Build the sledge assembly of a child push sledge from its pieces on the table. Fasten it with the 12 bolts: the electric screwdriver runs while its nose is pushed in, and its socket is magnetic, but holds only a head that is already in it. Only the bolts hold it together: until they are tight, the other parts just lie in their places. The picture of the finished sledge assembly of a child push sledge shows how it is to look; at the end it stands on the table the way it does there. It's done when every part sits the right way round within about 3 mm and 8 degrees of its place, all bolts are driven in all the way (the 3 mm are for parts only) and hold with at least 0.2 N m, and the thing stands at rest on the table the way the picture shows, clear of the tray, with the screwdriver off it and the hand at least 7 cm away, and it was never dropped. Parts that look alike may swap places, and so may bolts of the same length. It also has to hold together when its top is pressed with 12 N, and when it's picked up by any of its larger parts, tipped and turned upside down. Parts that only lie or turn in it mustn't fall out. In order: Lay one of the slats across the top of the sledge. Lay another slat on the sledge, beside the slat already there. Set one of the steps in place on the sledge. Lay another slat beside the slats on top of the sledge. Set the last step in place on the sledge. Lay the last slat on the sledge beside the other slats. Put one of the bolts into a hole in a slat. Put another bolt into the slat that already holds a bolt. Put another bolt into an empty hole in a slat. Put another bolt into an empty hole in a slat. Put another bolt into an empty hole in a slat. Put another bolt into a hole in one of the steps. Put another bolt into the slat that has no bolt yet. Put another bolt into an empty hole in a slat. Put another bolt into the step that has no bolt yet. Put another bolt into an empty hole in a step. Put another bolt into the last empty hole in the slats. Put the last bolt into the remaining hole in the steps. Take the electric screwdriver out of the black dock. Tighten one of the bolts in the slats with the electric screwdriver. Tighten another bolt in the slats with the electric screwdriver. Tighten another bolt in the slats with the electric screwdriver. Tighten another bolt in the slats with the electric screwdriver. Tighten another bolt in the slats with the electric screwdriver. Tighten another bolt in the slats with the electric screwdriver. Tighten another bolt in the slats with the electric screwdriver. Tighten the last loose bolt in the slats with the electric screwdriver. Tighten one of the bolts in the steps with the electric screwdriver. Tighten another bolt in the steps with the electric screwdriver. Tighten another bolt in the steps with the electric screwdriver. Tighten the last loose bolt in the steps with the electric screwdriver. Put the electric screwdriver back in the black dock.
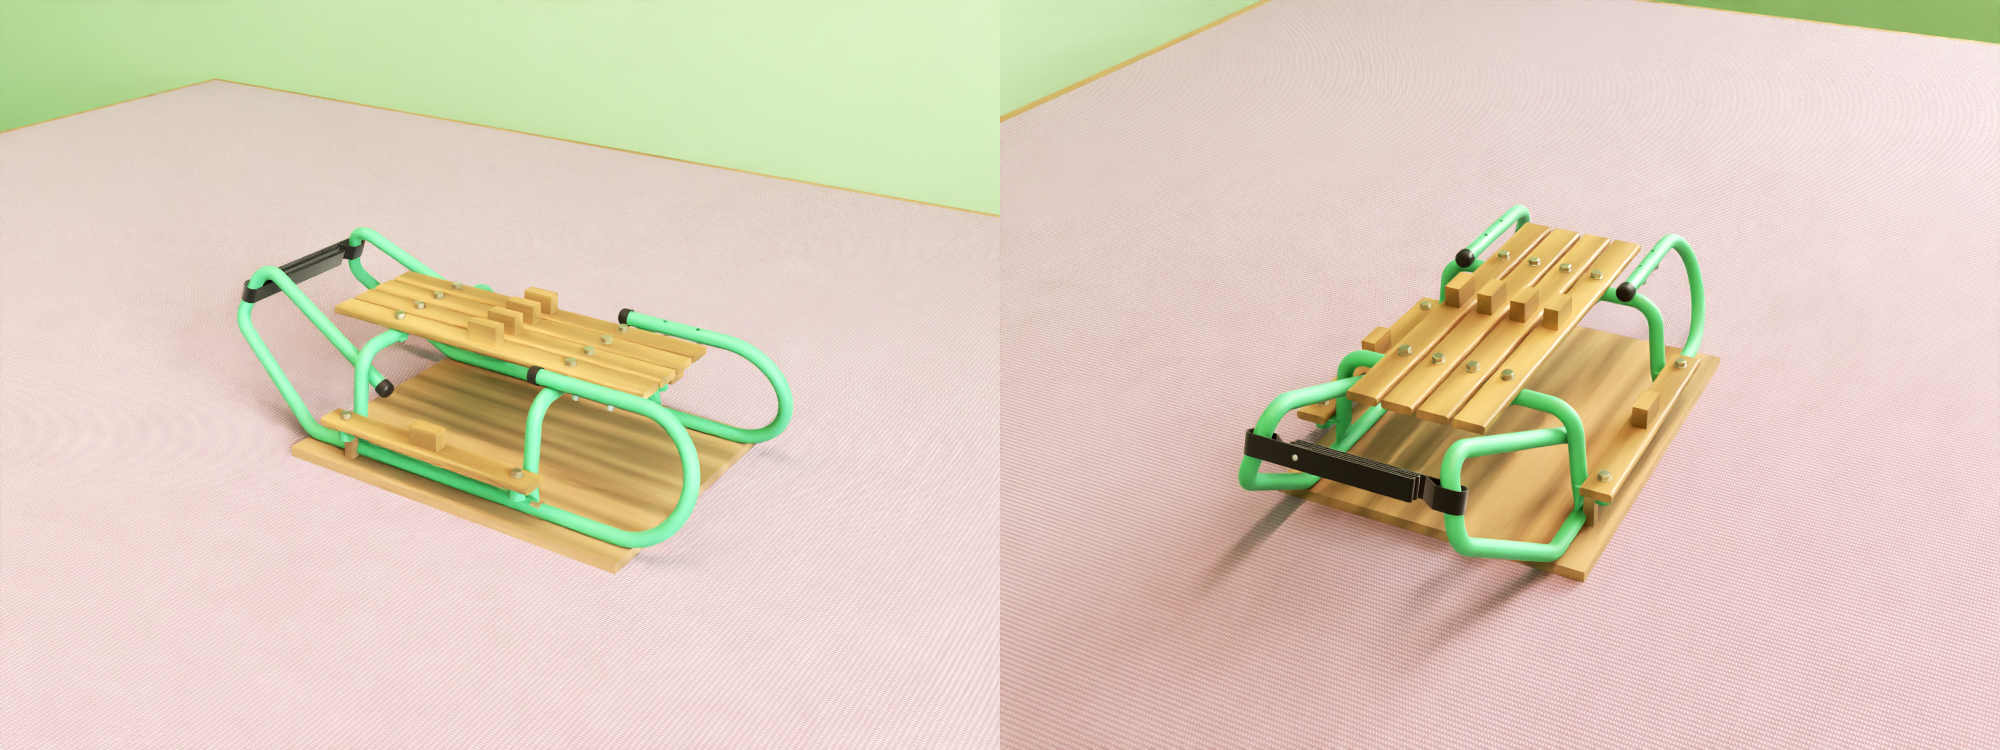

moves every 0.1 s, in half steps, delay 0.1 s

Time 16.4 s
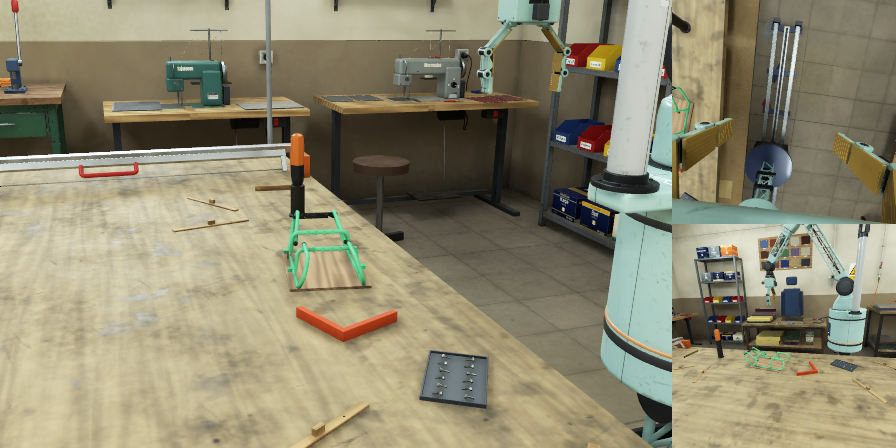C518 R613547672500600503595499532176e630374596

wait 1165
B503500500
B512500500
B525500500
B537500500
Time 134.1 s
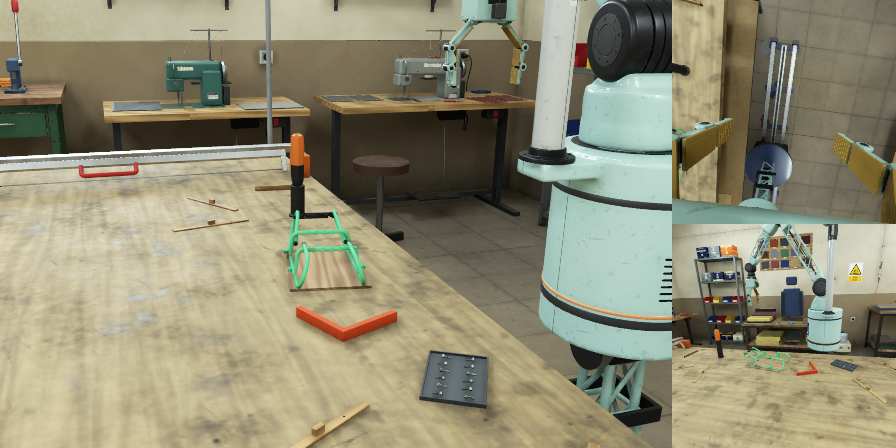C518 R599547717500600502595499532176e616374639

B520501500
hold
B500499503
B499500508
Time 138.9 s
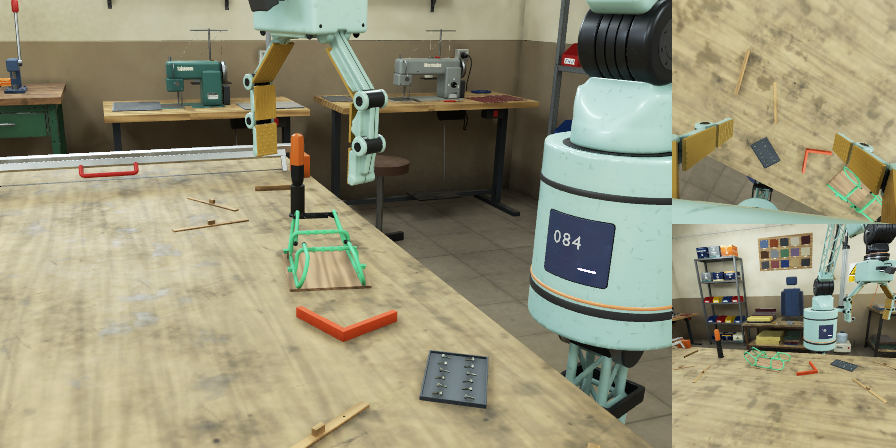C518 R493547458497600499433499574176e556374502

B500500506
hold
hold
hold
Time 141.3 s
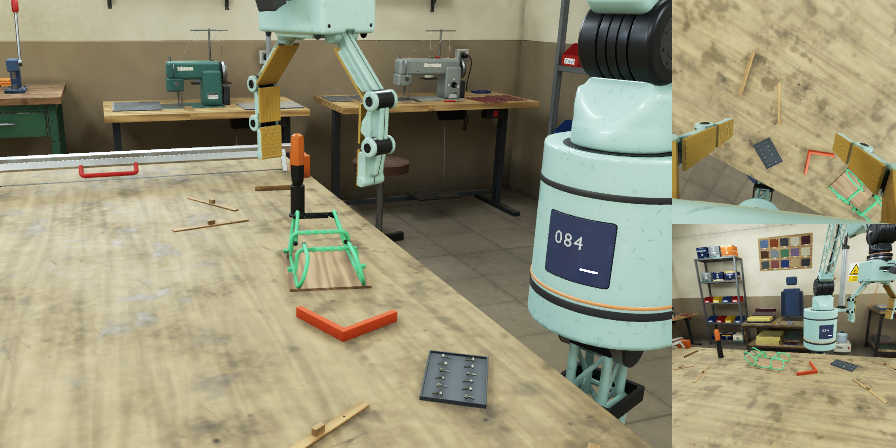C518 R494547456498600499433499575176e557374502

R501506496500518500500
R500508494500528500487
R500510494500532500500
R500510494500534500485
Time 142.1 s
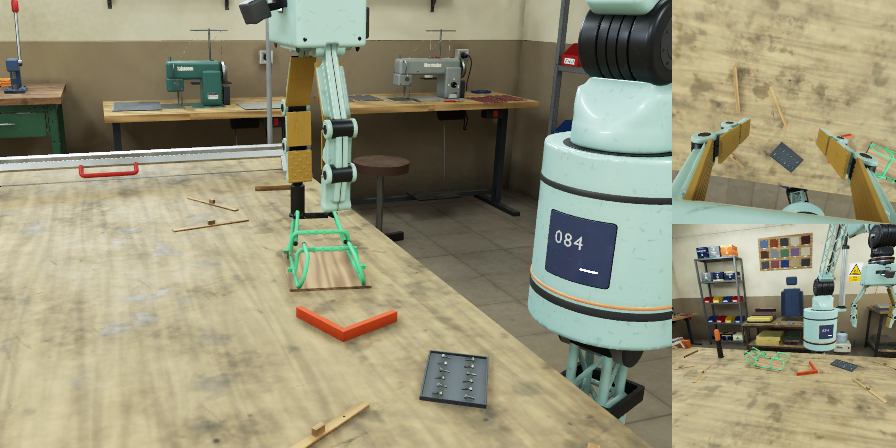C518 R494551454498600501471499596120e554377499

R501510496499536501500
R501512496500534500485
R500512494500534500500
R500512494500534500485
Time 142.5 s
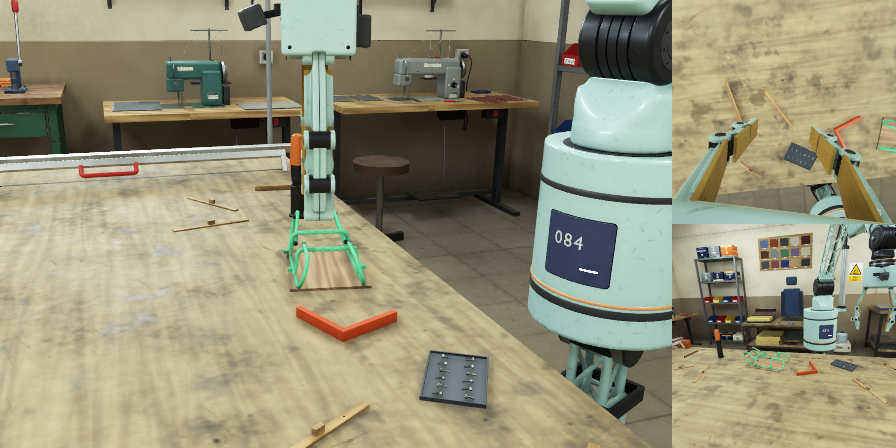C518 R494553453497600502498498600092e553378497

R500510494500534500500
R498510493500534500485
R500510494500536500500
R501510496499536501485
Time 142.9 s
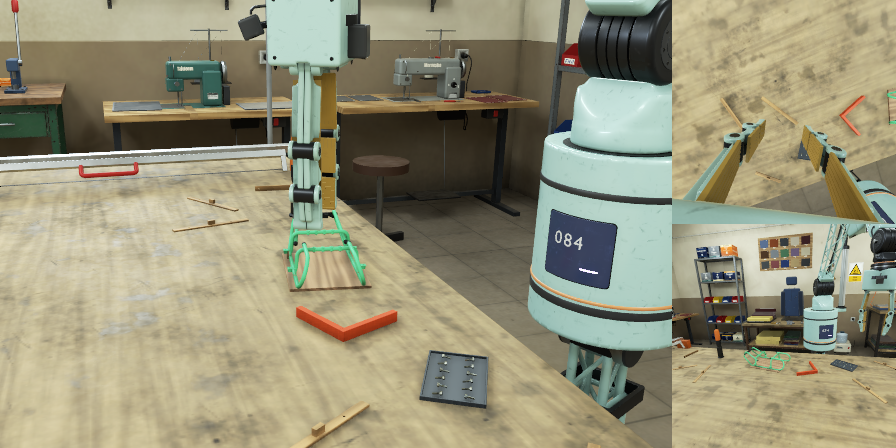C518 R494556452498600503525498597064e552379495

R500512494497534500500
R501512496499534499488
R501510496500532500500
R501510496500528500495
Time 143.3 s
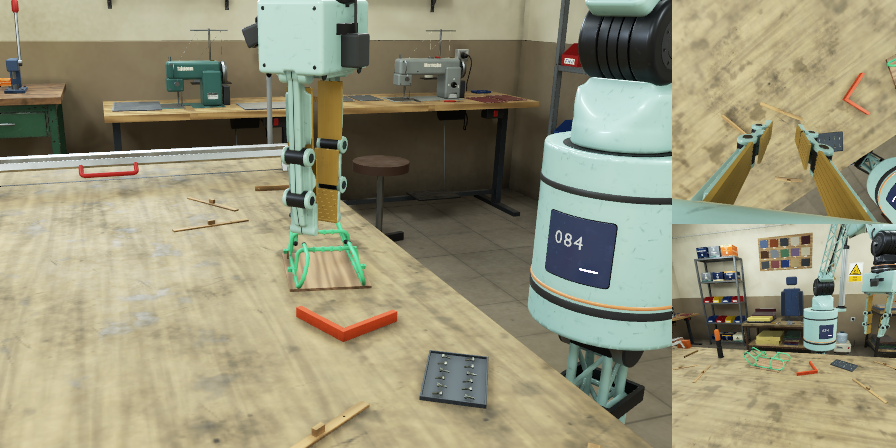C518 R494558451499600503550498587040e551381494

R500510497500522500500
R497514497500516500500
R501514499500510500500
R501514499
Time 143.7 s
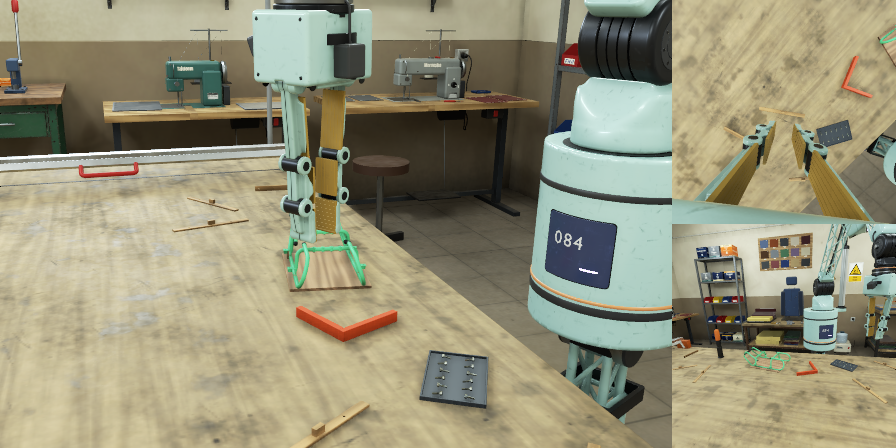C518 R494561450499600504563498578034e549382493

R500510500499502501500
R500504500499500501503
R501498501500500500500
R500500500500500500497
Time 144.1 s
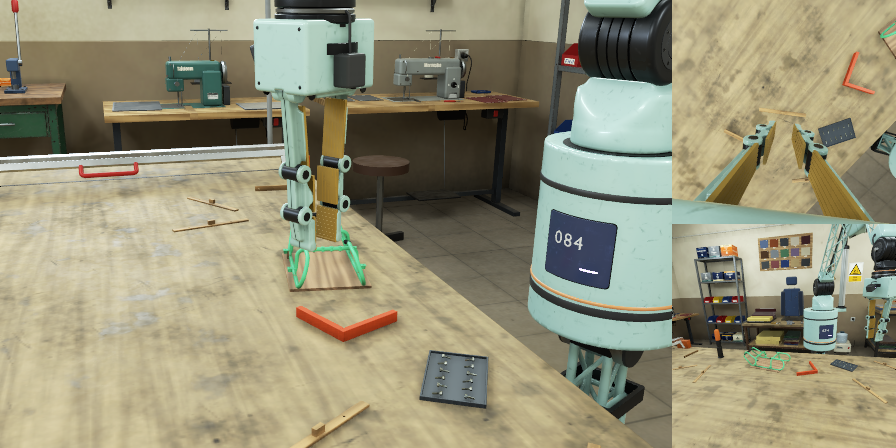C518 R495562450498600503564499577036e549383492

hold
hold
hold
hold
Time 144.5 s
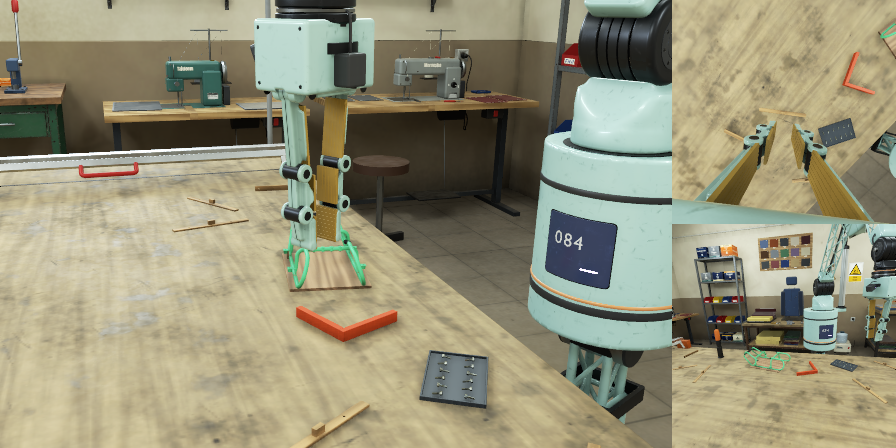C518 R494563450498600503564499577032e549383492

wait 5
R500504500
R500512500e500512500
R500522500e501524501
R500532500e501534501
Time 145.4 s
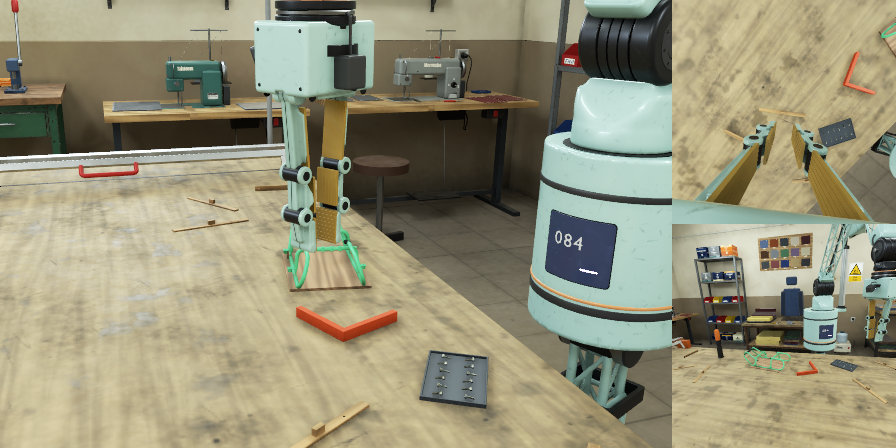C518 R494564450498600503564499577032e548384492

R500540500e501542501
R500550500e500550500
R500558500e501558501
R500562500e503566503
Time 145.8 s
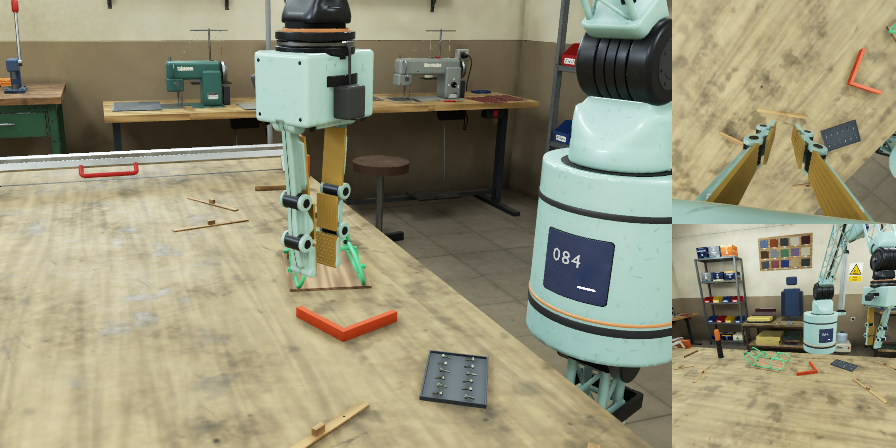C518 R494574450499600503564498577032e548395492

R500566500e506574505
R500570500e510580509
R500574500e516588512
R500574500e522594517
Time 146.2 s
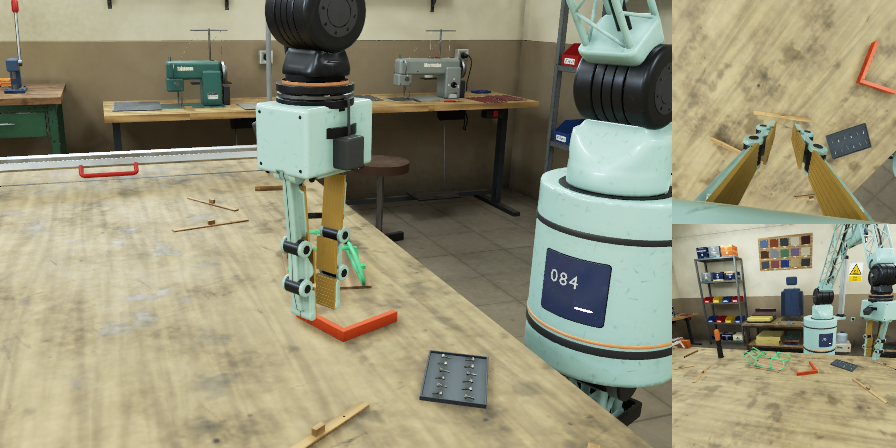C518 R494589450499600503564498577032e545408489

R500572500e528598523
R500568500e537600528
R500564500e541602532
R499560499e546600536
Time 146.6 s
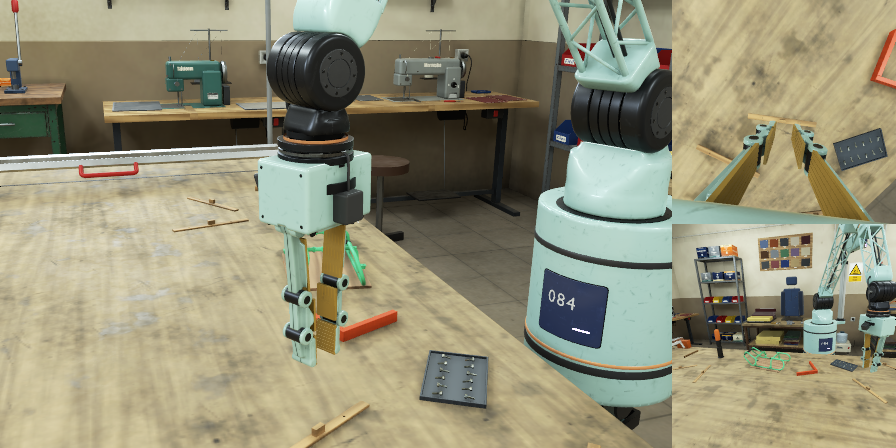C518 R495605450498600503564499577032e542421487

R499552499e549598538
R500544500e553590540
R500534500e555582541
R500526500e552572541
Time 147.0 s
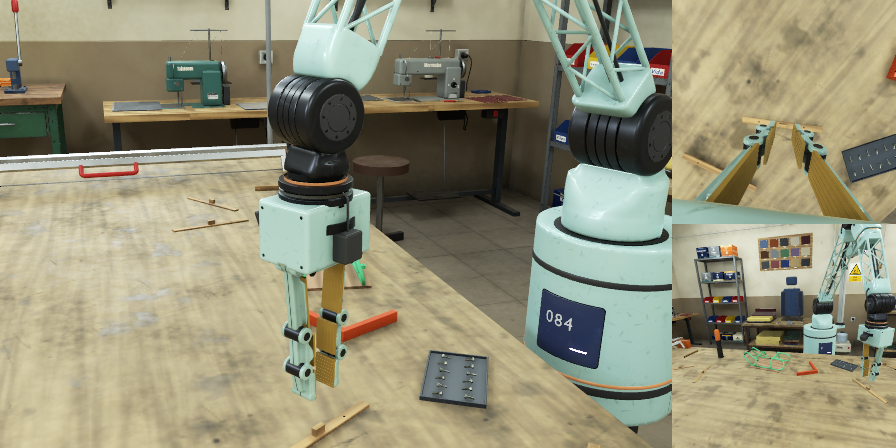C518 R495615450498600503564499577032e542431488

R500516500e547560537
Re543546533
R499500499e535534526
Re524526519
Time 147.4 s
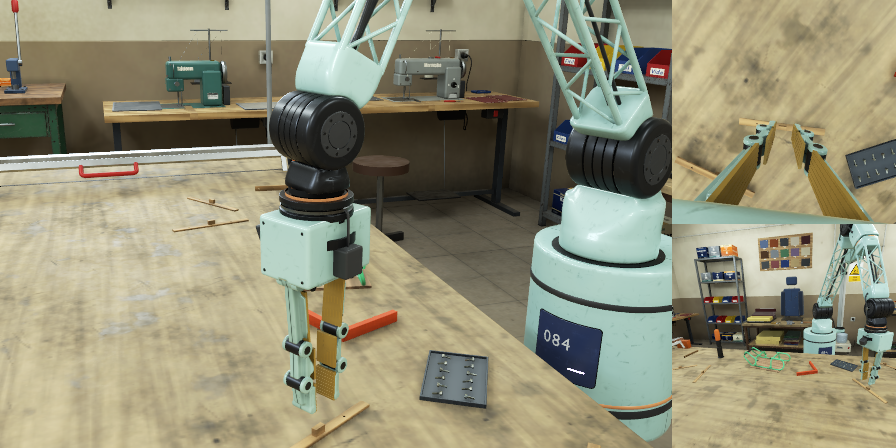C518 R495618450498600503564499577032e547436491

hold
hold
hold
hold
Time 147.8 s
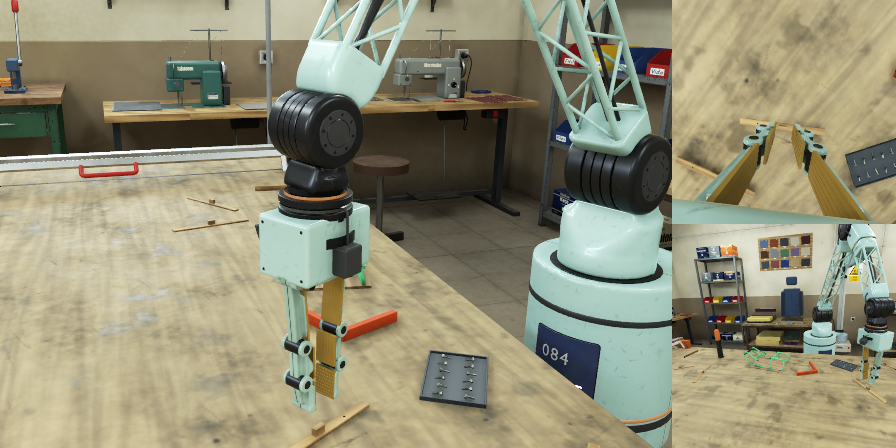C518 R494618450498600503564499577032e549438492

hold
hold
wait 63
R500502500
R497512500
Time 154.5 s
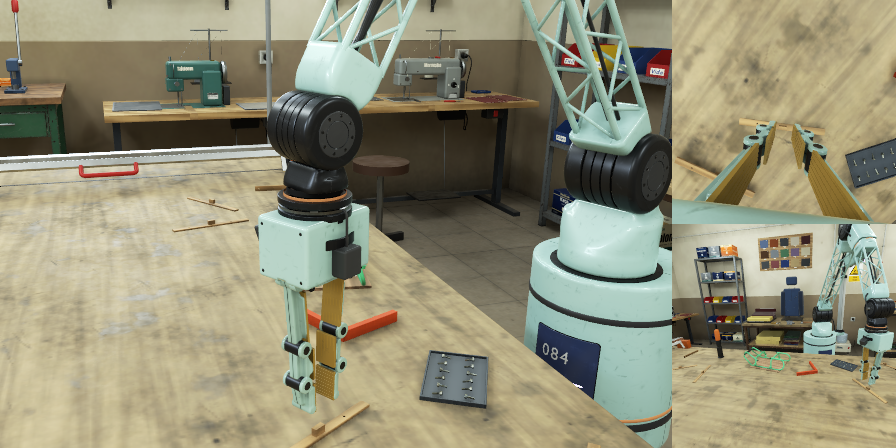C518 R494618450498600503564499577032e548438492

R497526500
R496540499
R496542499
R497534500500500500500
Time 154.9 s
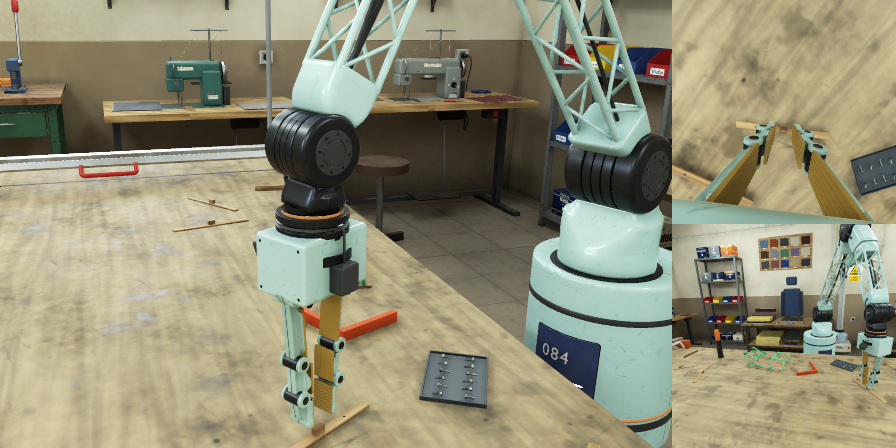C518 R494626450499600503564498577032e544442489

R500522500500500500477
hold
hold
hold
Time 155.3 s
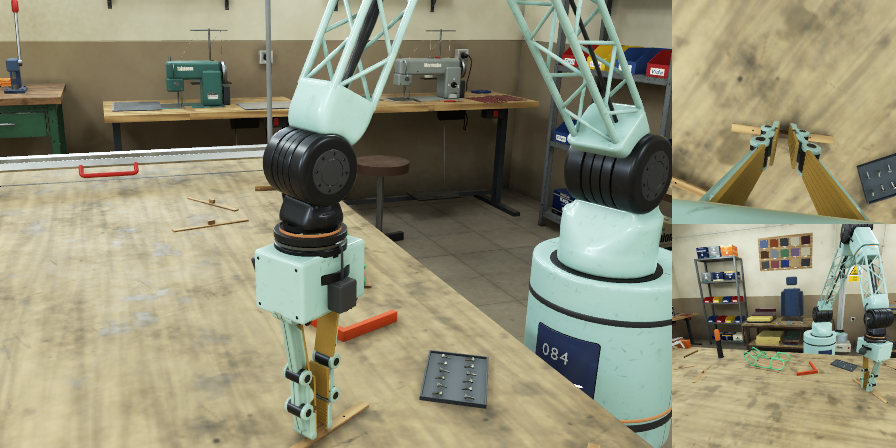C518 R494628450499600504564498577017e542444488

hold
hold
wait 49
R499496501
R500480503
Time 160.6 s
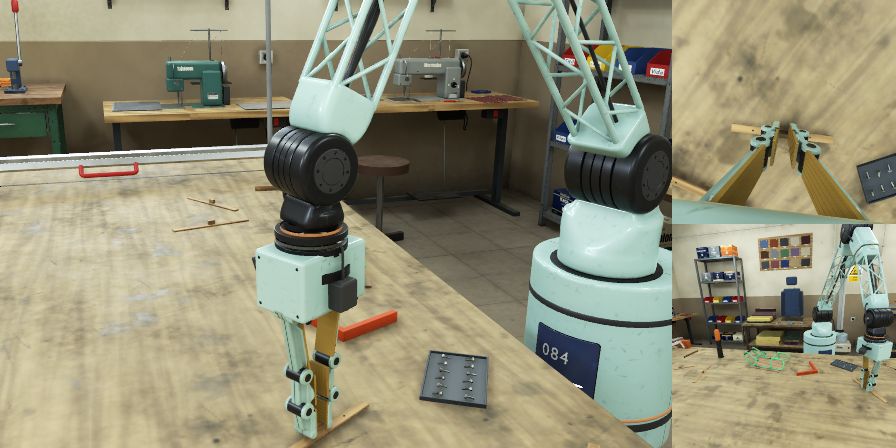C518 R494628450499600503564498577016e542444488

R501464514500506500500
R499454537500516500500
R499460558500524500500
R498472574500530500500
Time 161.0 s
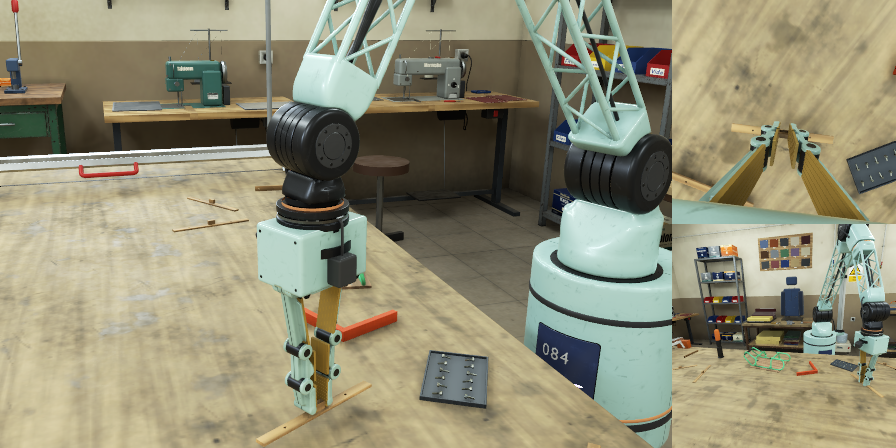C518 R494620457499600503572499570016e547437496

R499484582501534499500
R497488584503536497500
R499488582504536498500
R499488582504536498500
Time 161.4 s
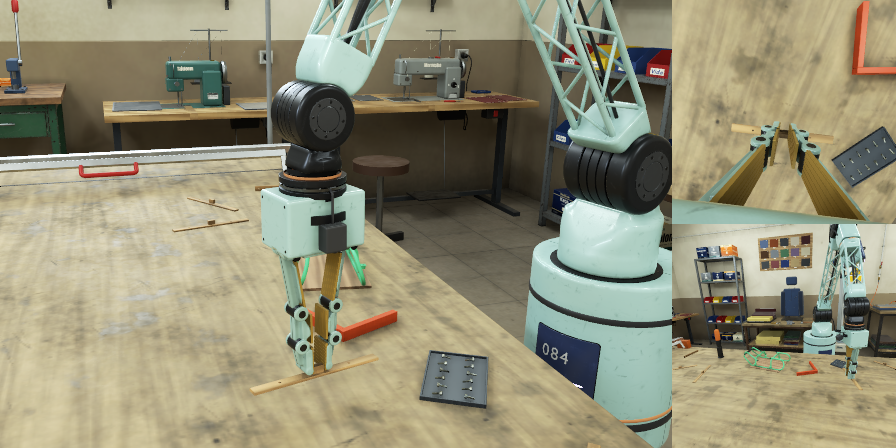C518 R493616475500600502588499548016e547433508

R500488584503536500500
R499488585503536500500
R497486584504536501500
R497488584506536500500
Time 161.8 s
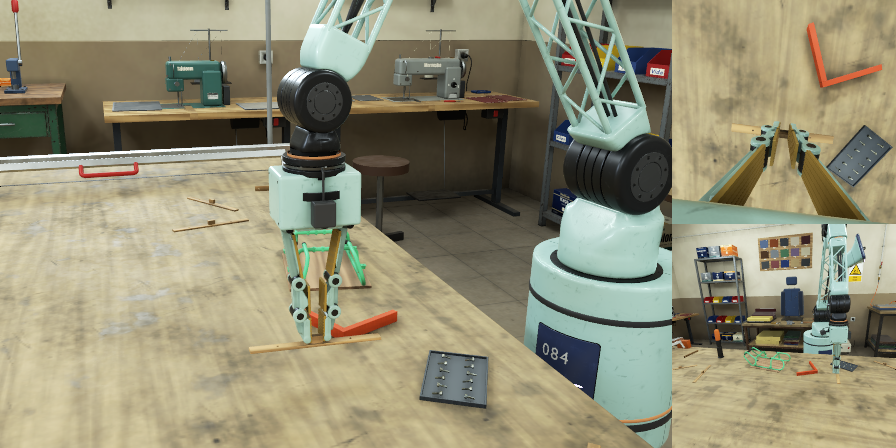C518 R493614491500600502597499526016e548429517

R499488582504536498500
R497488584504536498500
R499488585504536498500
R498488587504536498500
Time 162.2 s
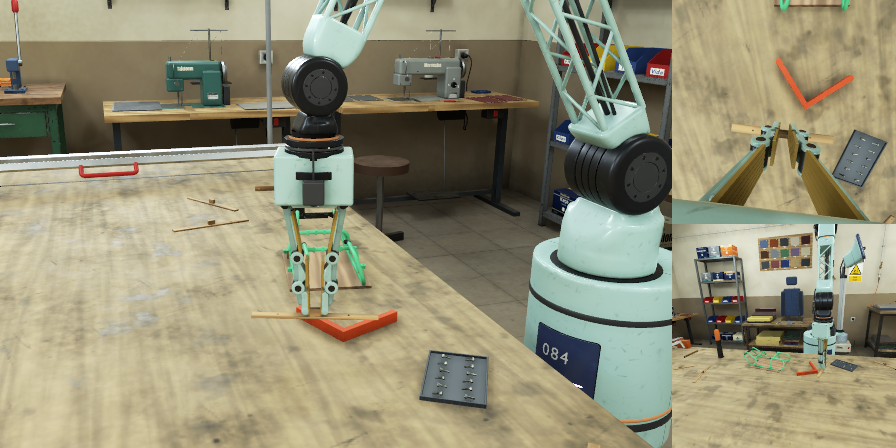C518 R493611512502600502600498494016e550426530

R498486587506536500500
R499488588506536500500
R499490588506536500500
R499492588503536500500
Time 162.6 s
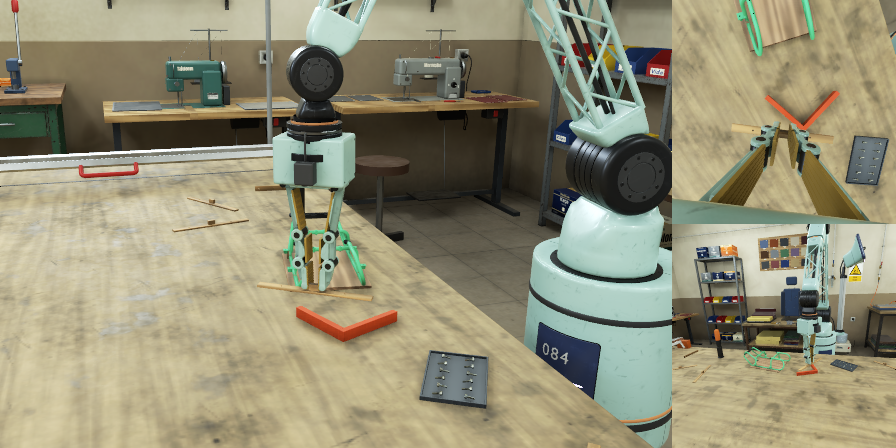C518 R493608531503600501594498467016e552423541

R499490585503536500500
R499488585506534500500
R497488584506536500500
R497488584506536500500
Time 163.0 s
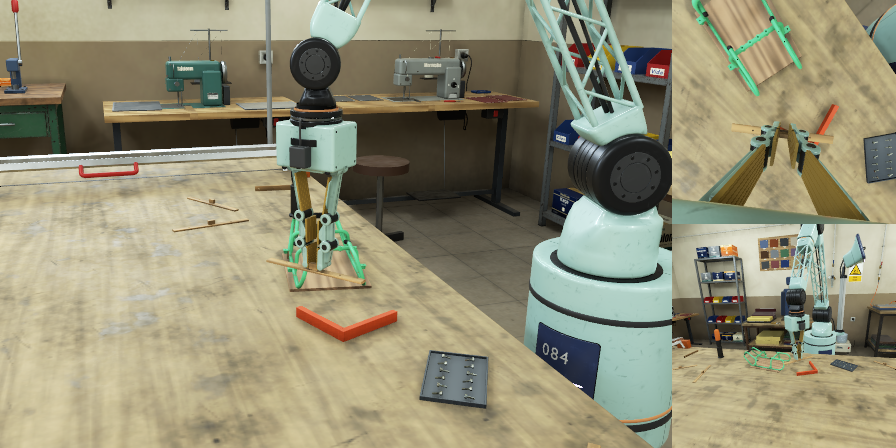C518 R493606547503600500584498446016e554422550

R498486587504536498500
R498486587504536498500
R495488587504536498500
R495488587506536500500
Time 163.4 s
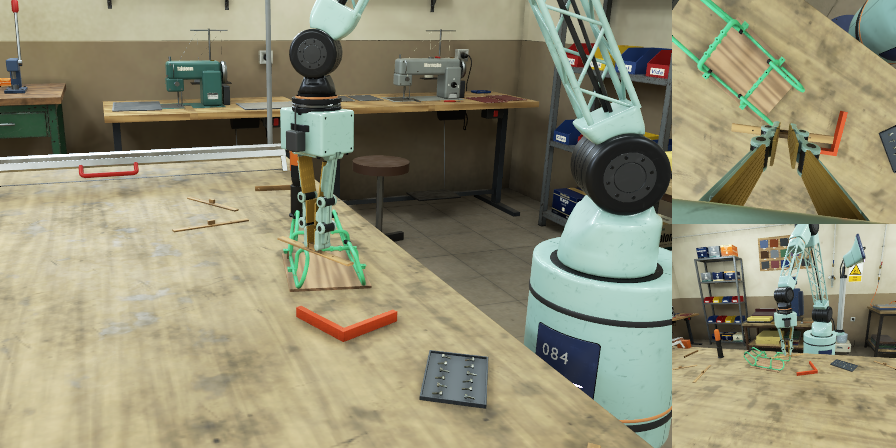C518 R492603567504600499563497423016e556421562

R498488587506536500500
R499490585506536500500
R497490584504536498500
R495488584504536498500
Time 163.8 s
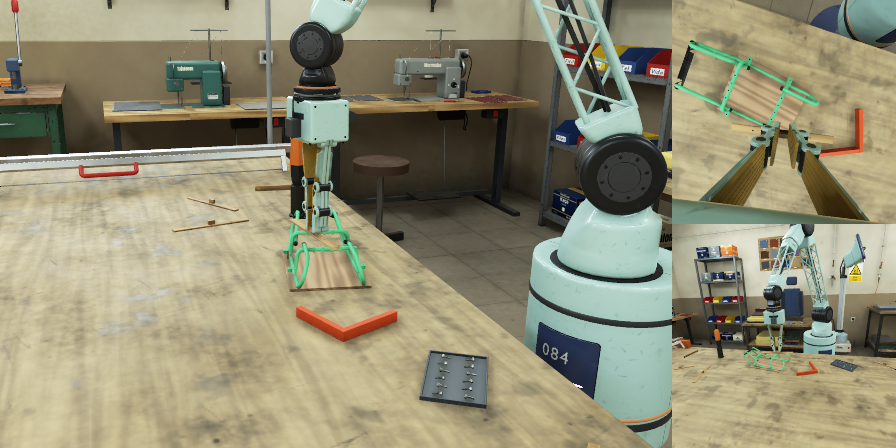C518 R492600586504600498539497408016e558421571

R495490584504534498500
R496500574504530498500
R497516557506524500500
R497534530506512500500
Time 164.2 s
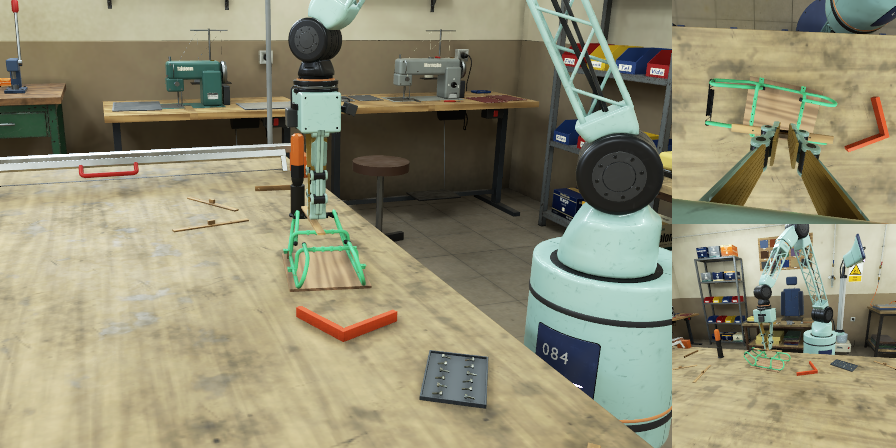C518 R491600601504600497517497402016e557423579

R500542508
R500534500
R500518500
hold
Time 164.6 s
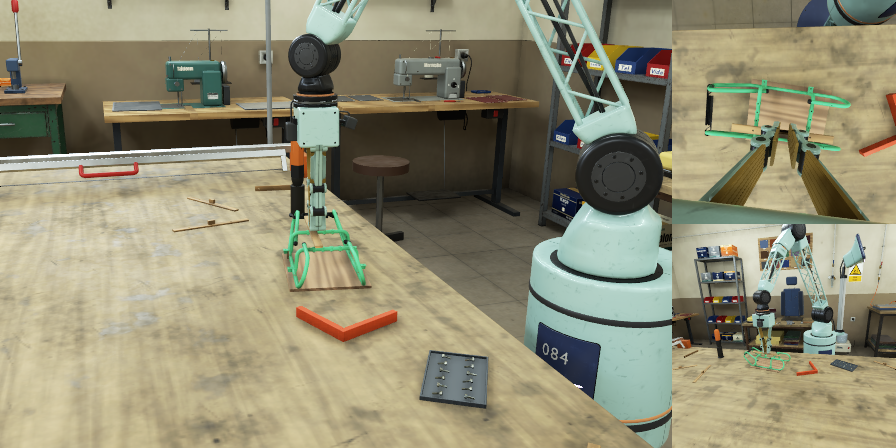C518 R491607602505600499516499401016e552426580

hold
R500500500
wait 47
R500502500
R497506500
R496512499
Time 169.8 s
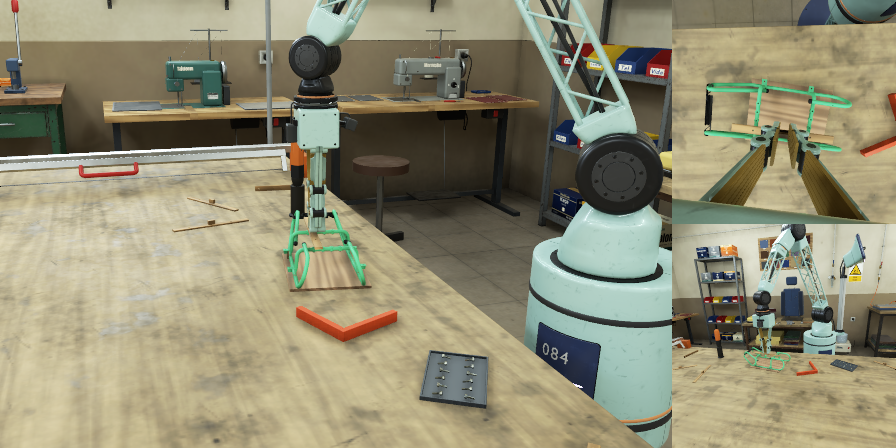C518 R491608602505600500516499401016e551426581

R496514499
R497514500
R500510500
R500506500
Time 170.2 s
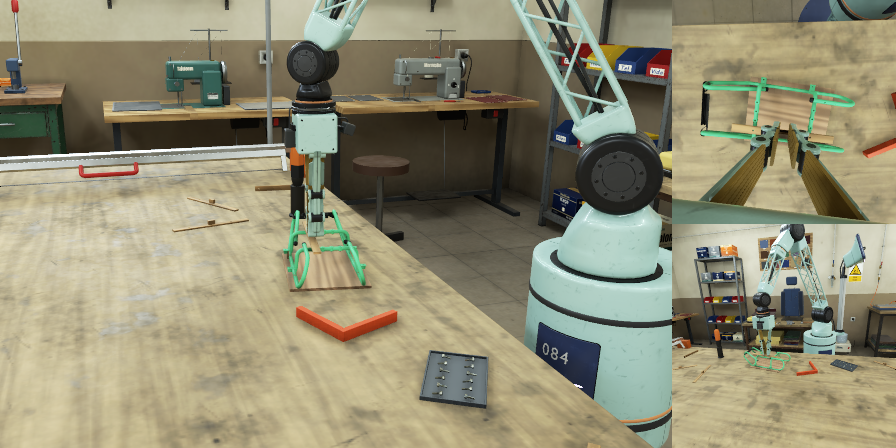C518 R490611602505600499516499401016e549428581

hold
hold
hold
hold
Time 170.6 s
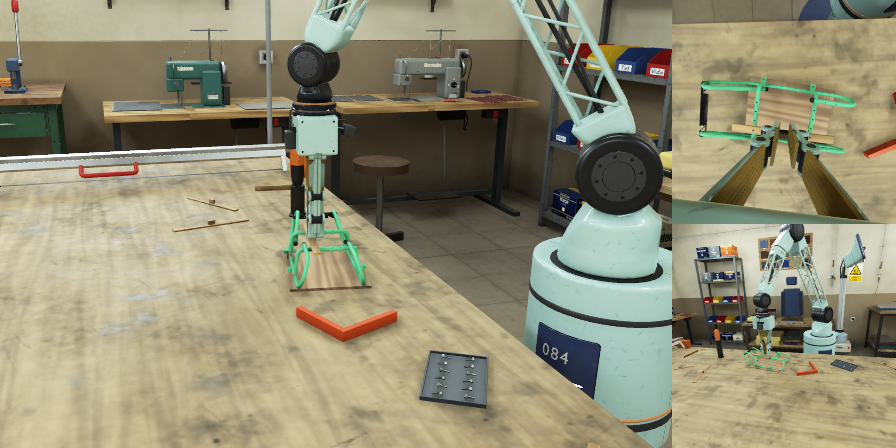C518 R490611602505600499516499401016e549428581

hold
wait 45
R500502500500502500514
R500502500500502500510
R500502500500500500500
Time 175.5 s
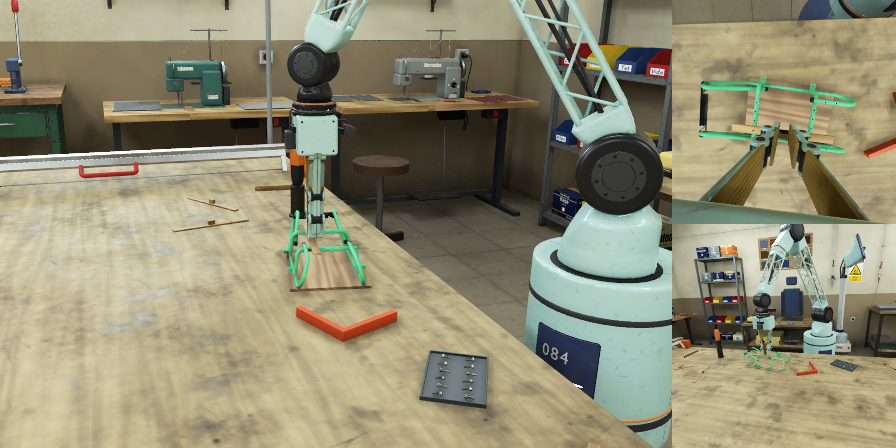C518 R490611602504600499516499401032e549428581

hold
hold
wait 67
R501492499
R501478496
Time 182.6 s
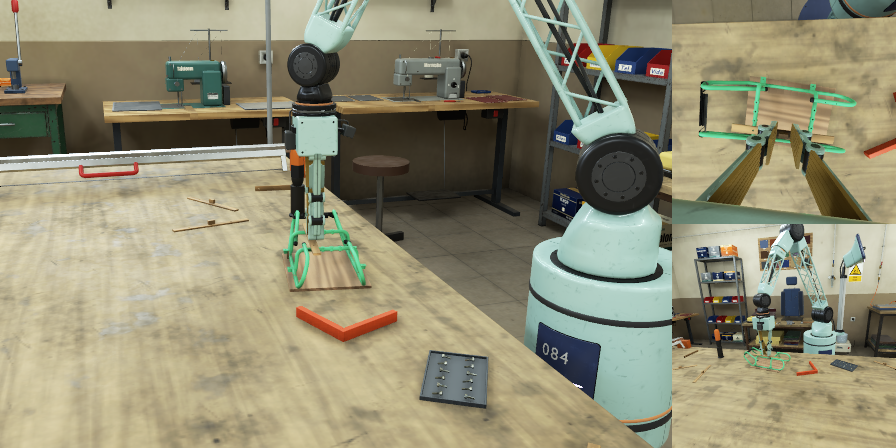C518 R490611602505600499516499401027e549427581

R502466480500494500500
R502464450500486500500
R501472421500480500500
R503490404500474500500
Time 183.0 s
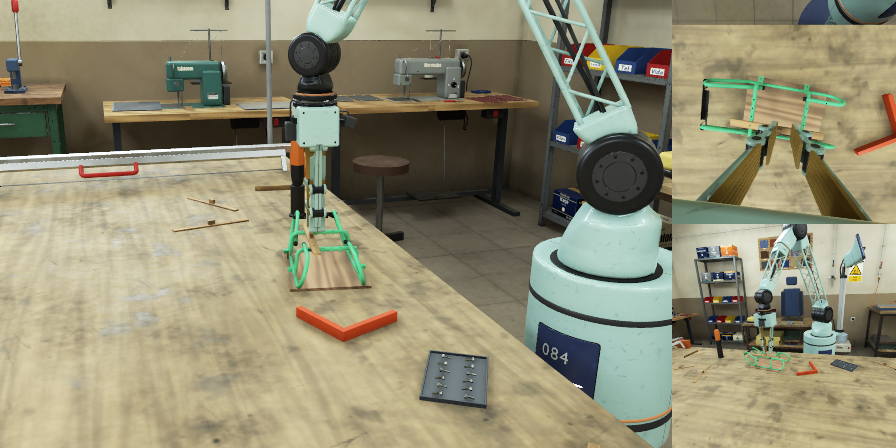C518 R491604595504600500523499403027e555423574

R503504395499470499504
R504508391499470499500
R505506389496470499500
R504506388496470499497
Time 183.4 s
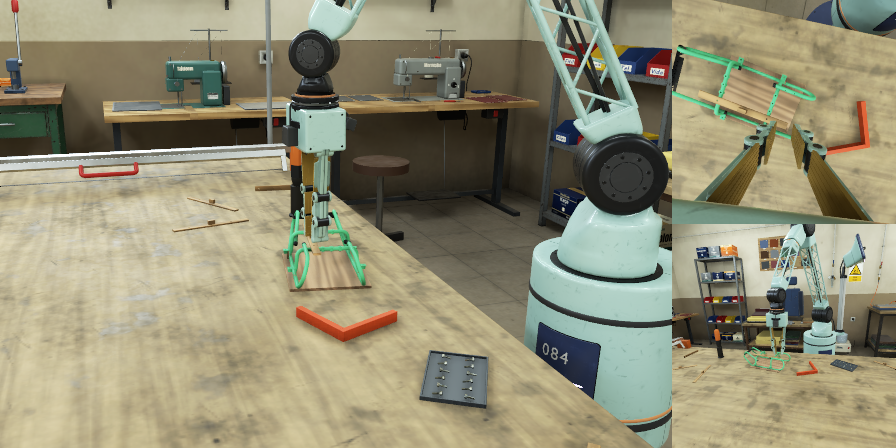C518 R492604572504600503543501410031e555422561

R504508388494472500500
R505508386494472500500
R505506389494470500500
R505508389494470497500
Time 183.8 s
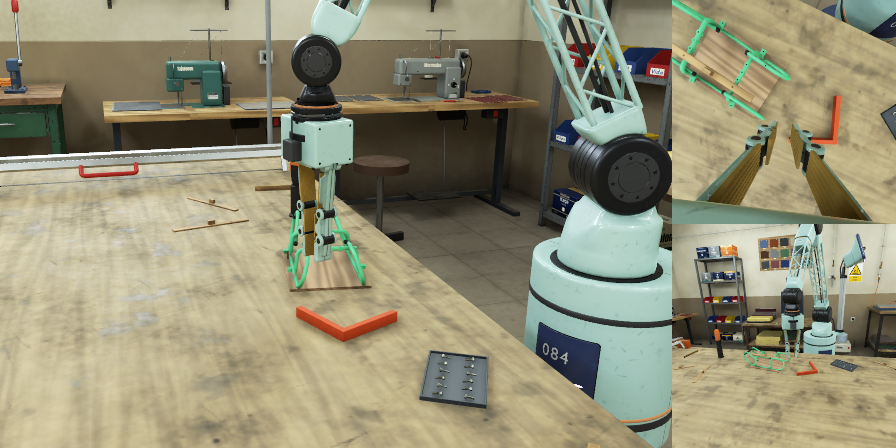C518 R493605551504600504559501420028e555422551

R505508389494470497500
R507508388493470499500
R508506389493470499504
R507508391493470499500
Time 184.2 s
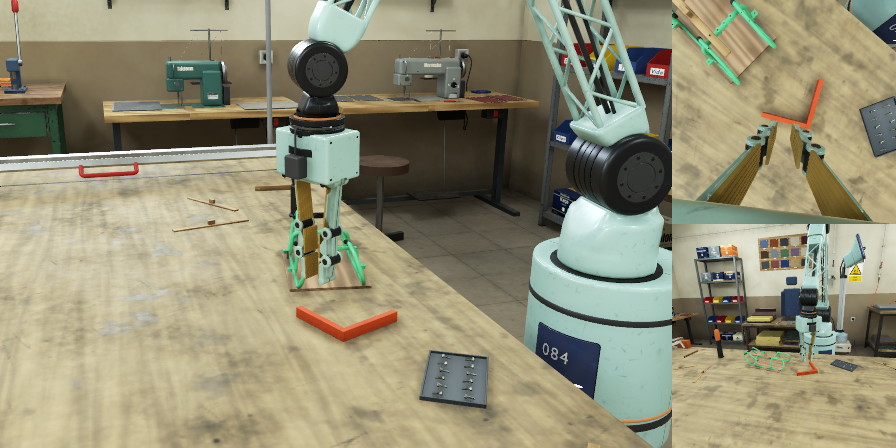C518 R494607524503600505578500437028e554423535

R505508389496472499500
R505506389496472499500
R502504389493470499500
R503506392493470499500
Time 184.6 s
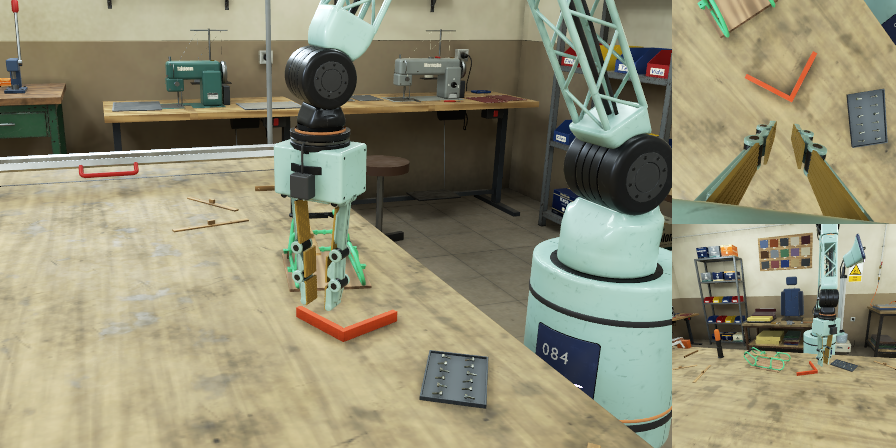C518 R495608500503600506590500456032e554425521

R504508391494470497500
R504510388496470499503
R502512389494470500500
R502510387493470499497
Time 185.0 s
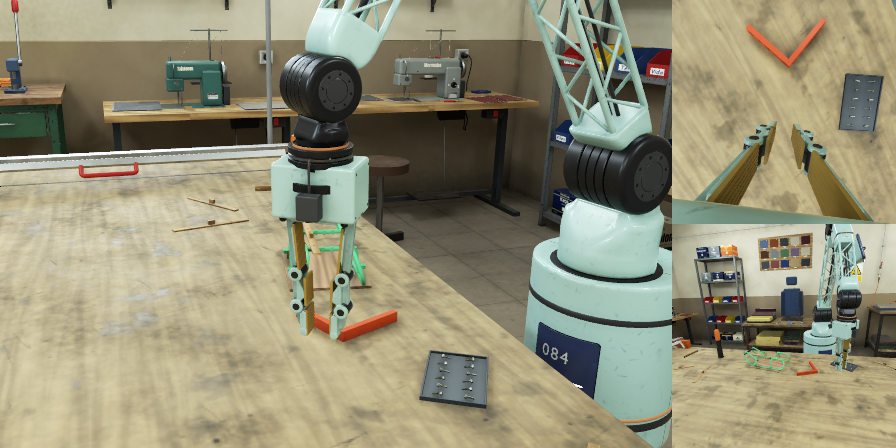C518 R496610477502600506597499477035e553429508

R501508388494472497496
R502508387496472499500
R504506388494470500500
R505506389494470500500
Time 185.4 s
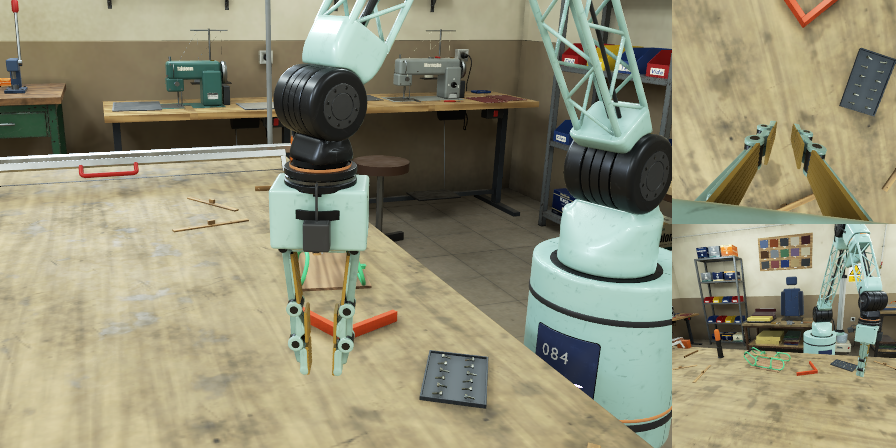C518 R497611453502600506600498499031e553434494

R504506391496470499500
R502510389496470499500
R504510388496472499500
R505508389494472500500
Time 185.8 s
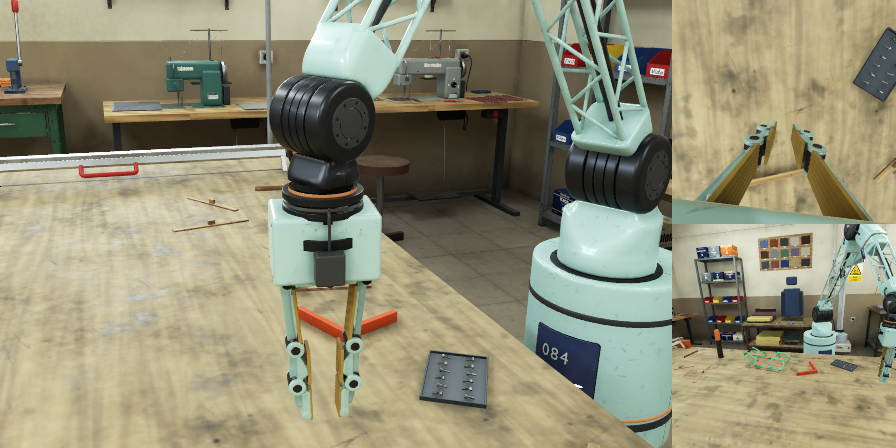C518 R498613429501600506598497522031e553441480

R507506393494472500500
R506508401494472500500
R504512412496476499500
R502516429497482500500
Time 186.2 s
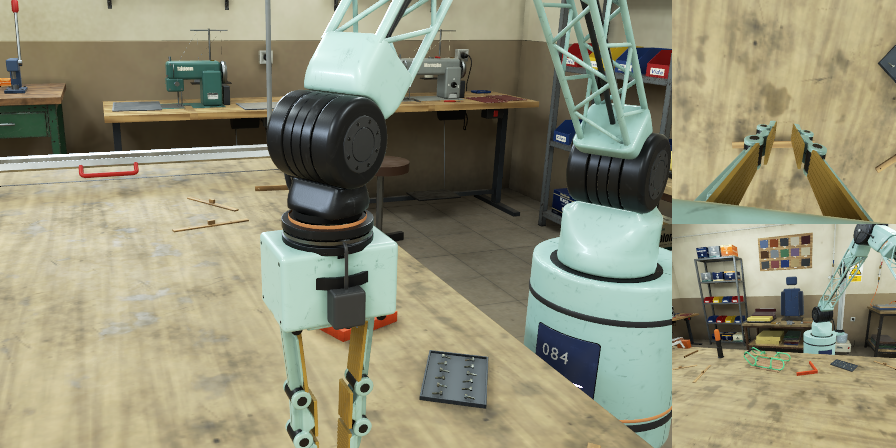C518 R499614409501600506592497539031e554447471

R502518450496486502500
R500518473
R499514489
R498508496
